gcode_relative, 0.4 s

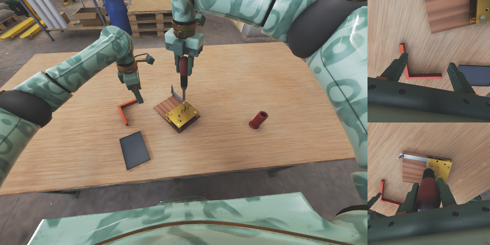R 587 -44 226, 0 0 -100, -50 -87 0, 35. L 595 156 116, 0 0 -100, -98 -20 1, 80. Base. Camera 174 -6 509, 54 -5 -84, -9 -100 0

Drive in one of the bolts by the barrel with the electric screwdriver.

T1 G91 G1 X2.7 Y-6.5 Z-7.0 A0.5 B-0.5 C0.0 S25.4
